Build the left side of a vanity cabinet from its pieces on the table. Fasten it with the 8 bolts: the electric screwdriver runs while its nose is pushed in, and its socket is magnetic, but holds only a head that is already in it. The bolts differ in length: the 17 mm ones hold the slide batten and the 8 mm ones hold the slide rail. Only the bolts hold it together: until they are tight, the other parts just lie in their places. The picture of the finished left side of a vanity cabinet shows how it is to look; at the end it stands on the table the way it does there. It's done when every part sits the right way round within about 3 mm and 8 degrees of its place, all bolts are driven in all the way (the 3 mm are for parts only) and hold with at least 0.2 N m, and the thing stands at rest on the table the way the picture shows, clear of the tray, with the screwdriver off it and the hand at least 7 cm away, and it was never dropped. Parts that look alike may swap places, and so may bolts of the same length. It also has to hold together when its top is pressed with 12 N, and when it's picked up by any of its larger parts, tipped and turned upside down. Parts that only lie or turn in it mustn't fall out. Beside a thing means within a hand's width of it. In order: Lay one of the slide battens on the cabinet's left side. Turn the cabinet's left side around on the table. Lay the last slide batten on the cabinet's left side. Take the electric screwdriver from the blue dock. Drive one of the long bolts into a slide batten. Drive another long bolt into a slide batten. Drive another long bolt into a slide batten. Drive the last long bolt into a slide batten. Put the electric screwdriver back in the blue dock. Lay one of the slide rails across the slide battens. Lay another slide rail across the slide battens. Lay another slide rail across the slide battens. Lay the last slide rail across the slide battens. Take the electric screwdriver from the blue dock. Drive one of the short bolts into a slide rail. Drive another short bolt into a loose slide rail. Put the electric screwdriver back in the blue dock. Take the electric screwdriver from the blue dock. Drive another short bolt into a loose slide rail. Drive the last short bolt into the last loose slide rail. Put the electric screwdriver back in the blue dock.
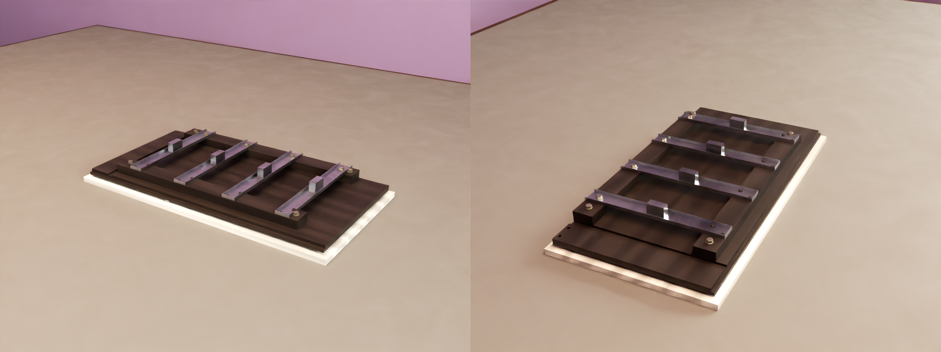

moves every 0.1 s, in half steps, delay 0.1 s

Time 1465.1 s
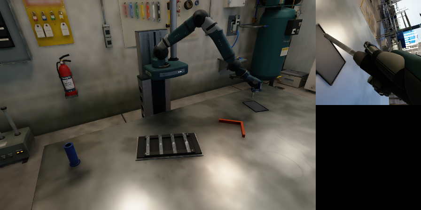C528 R648617490510586450599493507000t566596578i521533574m505532570e562506538

R455486416491510503500
R452490413493510501500
R448488415493510504500
R443486419493510504500
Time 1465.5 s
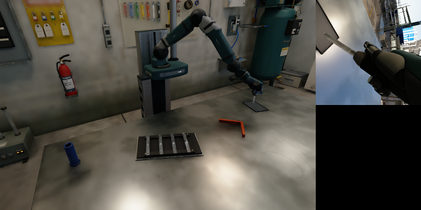C528 R640615475506584445600494502000t566596578i521533574m505532570e558505532

R439484420493510504500
R436486420493510504500
R435488421493510504500
R431486423493510504500
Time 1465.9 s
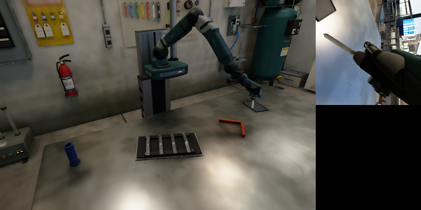C528 R627613458499580441600497495000t566596578i521533574m505532570e552504526

R426488424493510504500
R426490427494510505500
R426492429494510505500
R426492432494510505500
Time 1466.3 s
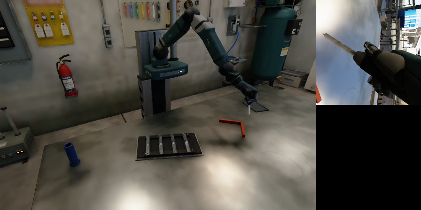C528 R610610441491577436599501487000t566596578i521533574m505532570e546503520

R423492435494510505500
R421488439493510507500
R420486443493510507500
R418484448494510505500
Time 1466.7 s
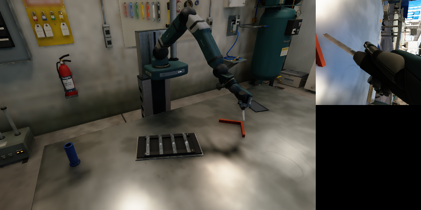C528 R596609430484573434598504481000t566596578i521533574m505532570e539502516

R415488450496510507500
R413492453496510507500
R411492454496510507500
R411490457494510508500
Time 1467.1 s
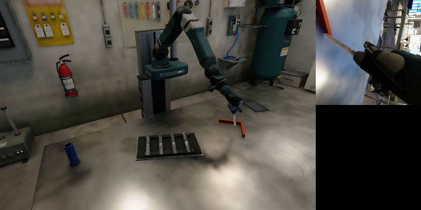C528 R576606418475569432596508472000t566596578i521533574m505532570e532501513

R409488459494510508500
R408490463496510507500
R406490464496510507500
R406492470496510507500
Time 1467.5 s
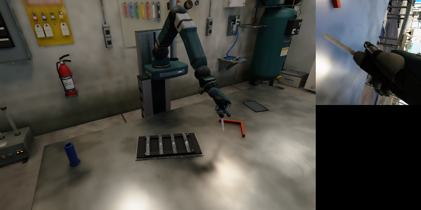C528 R559605411467565432593511466000t566596578i521533574m505532570e525500511

R408492471497510508500
R408490471497510508500
R405490471497510508500
R400494475497510508500
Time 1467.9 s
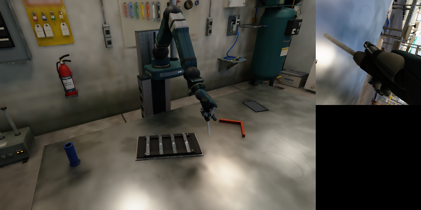C528 R540603405459561432590516460000t566596578i521533574m505532570e518500509

R397494481497510508500
R396492488497512508500
R400486492497510508500
R403484495498510510500
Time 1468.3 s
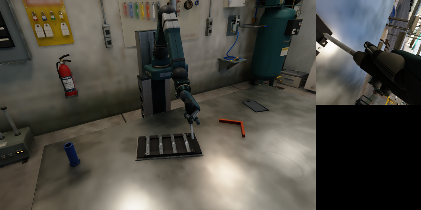C528 R516601402449556434585521452000t566596578i521533574m505532570e510499508

R402486498498510510500
R400488501498510510500
R399492504500512508500
R402494506500512508500
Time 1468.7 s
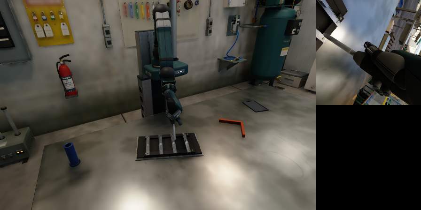C528 R498599402442551437580525446000t566596578i521533574m505532570e503497509

R402496509500510508500
R403496511498510510500
R426510512498508507500
R460528507
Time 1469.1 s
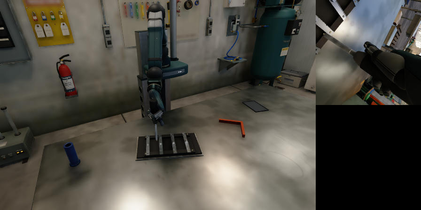C528 R477599404434546441574530440000t566596578i521533574m505532570e496497509

R487528504501502501500
R496512501
hold
hold
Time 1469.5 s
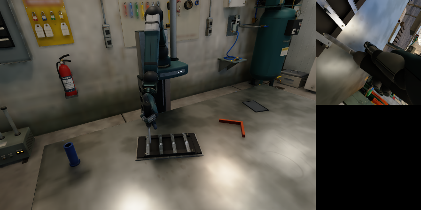C528 R475602404433546442573531439000t566596578i521533574m505532570e495499507

R503500500501500499500
hold
hold
hold
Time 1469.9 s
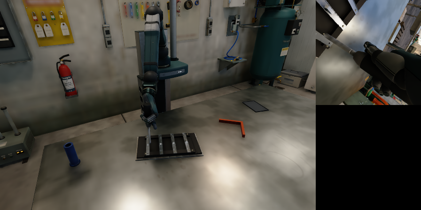C528 R475603404433546442573531439000t566596578i521533574m505532570e495499507

hold
hold
hold
hold
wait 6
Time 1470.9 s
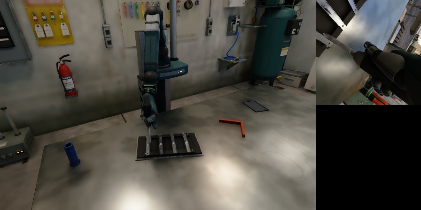C528 R475603404433546442573531439000t566596578i521533574m505532570e495499507

hold
hold
hold
hold
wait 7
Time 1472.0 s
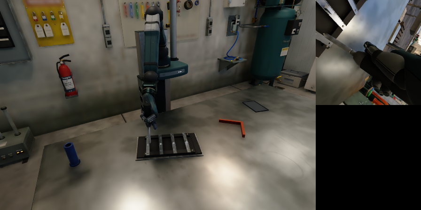C528 R475603404433546442573531439000t566596578i521533574m505532570e495499507

hold
hold
hold
hold
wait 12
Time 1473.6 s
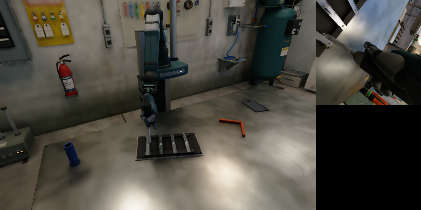C528 R475603404433546442573531439000t566596578i521533574m505532570e495499507

hold
hold
hold
hold
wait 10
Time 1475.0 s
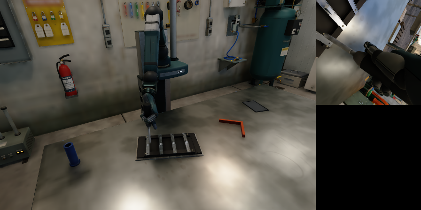C528 R475603404433546442573531439000t566596578i521533574m505532570e495499507

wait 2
R499500493
R491504473501502499500
R486510456
R489512453500502497500
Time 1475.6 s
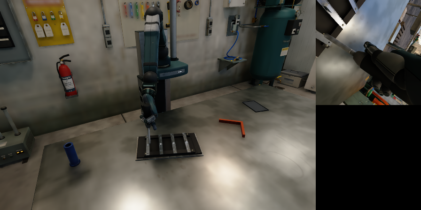C528 R473604399433547443573531439000t566596578i521533574m505532570e494503505

R494514462
R499512479
R502512496
R503508503
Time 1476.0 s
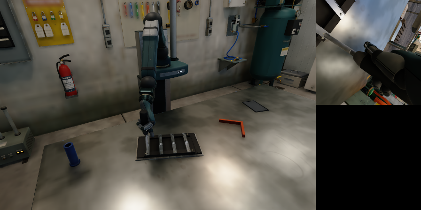C528 R472607394432547443573530438000t566596578i521533574m505532570e494507501

R503506503
R503504500
R503504500
hold
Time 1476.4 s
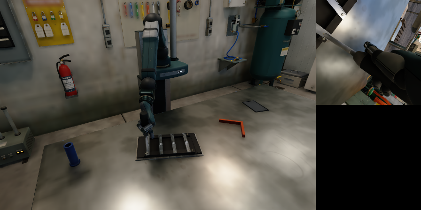C528 R472608394432547443573530438000t566596578i521533574m505532570e494508501

hold
Rm501503493
hold
hold
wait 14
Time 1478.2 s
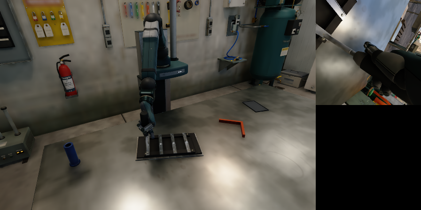C528 R472608394432547443573530438000t566596578i521533574m505532570e494508501

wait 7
R501498501
R501496499
R500498492
R500500489
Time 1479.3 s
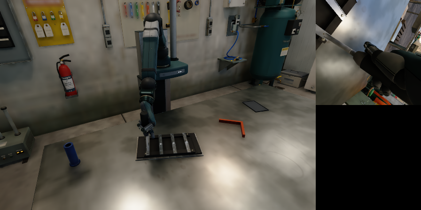C528 R472608394432547443573530438000t566596578i521533574m505532570e494508501

hold
R503502497
R501502499
hold
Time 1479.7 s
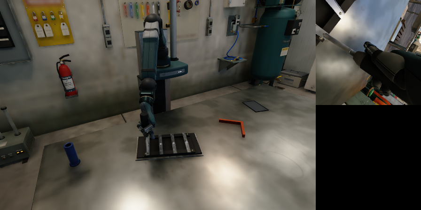C528 R473608393433547443573530439000t566596578i521533574m505532570e494509500

R500506500
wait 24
R497504500
R497506500
hold
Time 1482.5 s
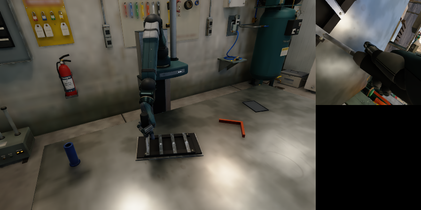C528 R473608393433547443573530439000t566596578i521533574m505532570e494509500

R499506499
R499508499
R499508501
R499508501
R499508501
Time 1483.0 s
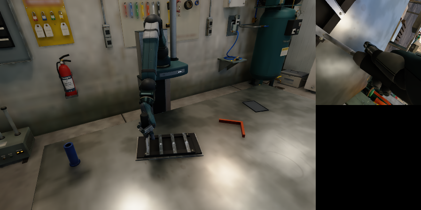C528 R473608393433548443573530439000t566596578i521533574m505532570e494509500

hold
hold
hold
hold
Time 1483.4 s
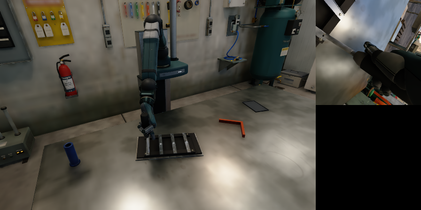C528 R473608393433548443573530439000t566596578i521533574m505532570e494509500

R496508501499500501500
hold
hold
hold
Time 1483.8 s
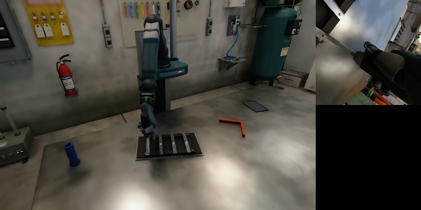C528 R473609392433548443573529438000t566596578i521533574m505532570e494509500

hold
hold
hold
hold
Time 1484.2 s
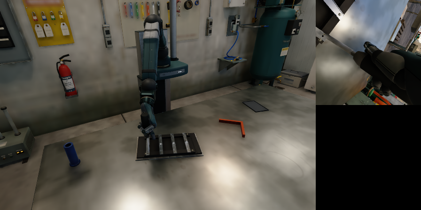C528 R473609392433548443573529438000t566596578i521533574m505532570e494509500

hold
hold
hold
hold
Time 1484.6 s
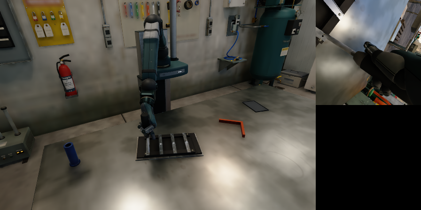C528 R473609392433548443573529438000t566596578i521533574m505532570e494509500

hold
hold
hold
hold
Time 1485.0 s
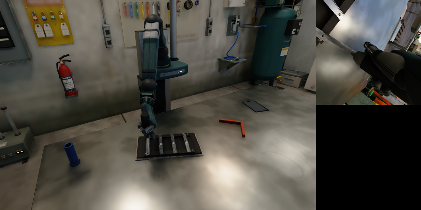C528 R473609392433548443573529438000t566596578i521533574m505532570e494509500

hold
hold
hold
hold
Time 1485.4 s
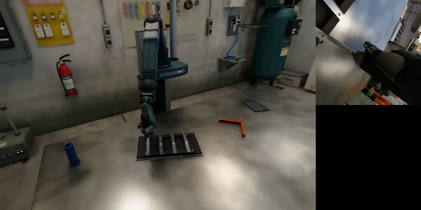C528 R473609392433548443573529438000t566596578i521533574m505532570e494509500

hold
hold
hold
R493506501
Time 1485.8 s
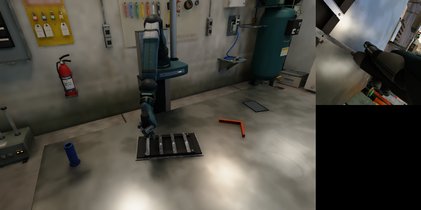C528 R473609392433548443573529438000t566596578i521533574m505532570e494509500

R491502503
R490500504
hold
hold
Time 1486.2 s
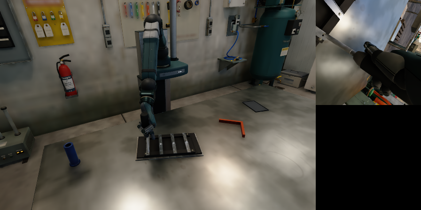C528 R473608393433548443573530438000t566596578i521533574m505532570e494509500

R493506501
hold
R494506500
hold
R496506501
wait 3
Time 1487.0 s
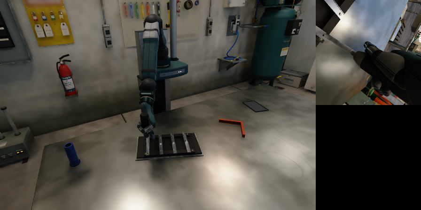C528 R473608393433548443573529438000t566596577i521533574m505532570e494509500

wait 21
R493506501
R491504503
R490502501
hold
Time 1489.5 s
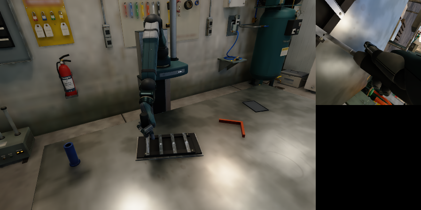C528 R472608393433548444573529438000t566596577i521533574m505532570e494509500

R493506501
hold
R493508501
R494508500
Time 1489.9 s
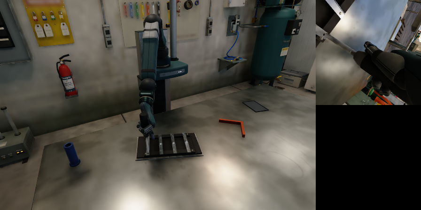C528 R472608393433548444573529438000t566596577i521533574m505532570e494509500

R494508500
hold
hold
hold
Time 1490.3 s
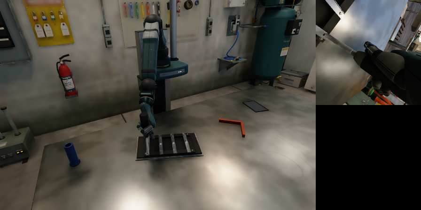C528 R472608393433548444573529438000t566596577i521533574m505532570e494509500

hold
hold
hold
hold
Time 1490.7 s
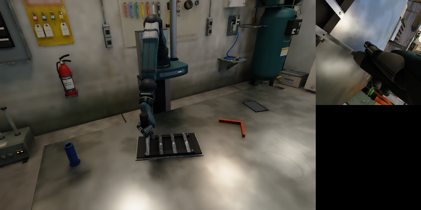C528 R472608393433548444573529438000t566596577i521533574m505532570e494509500

hold
hold
hold
hold
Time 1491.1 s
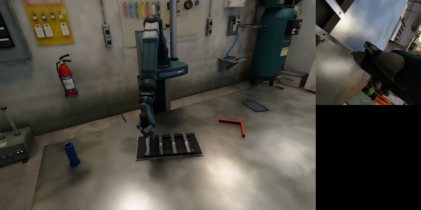C528 R472608393433548444573529438000t566596577i521533574m505532570e494509500

hold
hold
hold
hold
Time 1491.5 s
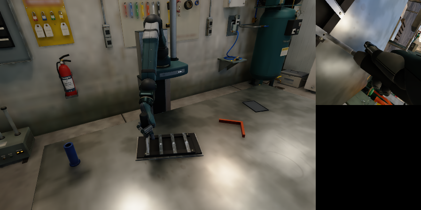C528 R472608393433548444573529438000t566596577i521533574m505532570e494509500

hold
hold
hold
hold
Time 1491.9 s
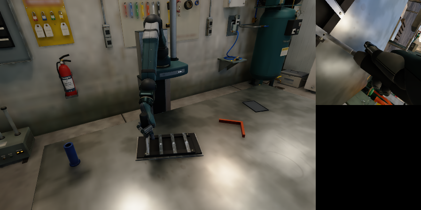C528 R472608393433548444573529438000t566596577i521533574m505532570e494509500

hold
hold
hold
hold
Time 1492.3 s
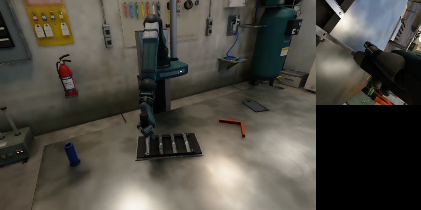C528 R472608393433548444573529438000t566596577i521533574m505532570e494509500

hold
hold
hold
hold
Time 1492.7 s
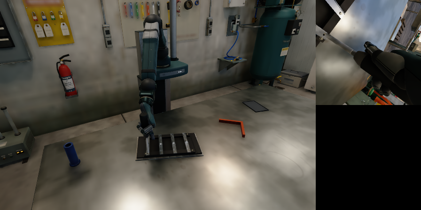C528 R472608393433548444573529438000t566596577i521533574m505532570e494509500

R493504501
R493502504
hold
R491504503
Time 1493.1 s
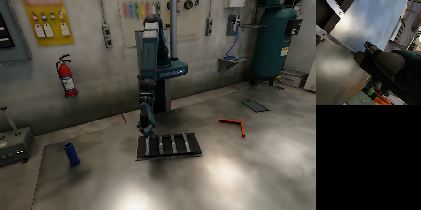C528 R472608393432547444573529438000t566596577i521533574m505532570e494509500

R493506501
hold
R494508500
hold
hold
